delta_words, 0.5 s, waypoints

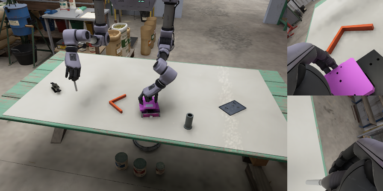R -388 599 1024, -31 95 0, 48 15 -86, 24, tips 14 25 124, 22 64 125, 5 64 125, -12 59 122, -31 59 109. L 43 755 1004, 1 100 4, 100 -1 8, 64, tips 15 -8 125, 24 -87 126, 5 -87 125, -12 -43 56, -28 -40 51. Base. Camera 827, 1 58 82, 100 -1 0

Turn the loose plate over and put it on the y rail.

R up 1 close 15t504539484i498479492m500484492r500500500l500500500 L down 6 near 1 close 15t504462492i499520499m499520496r500500500l500500500 B500500500
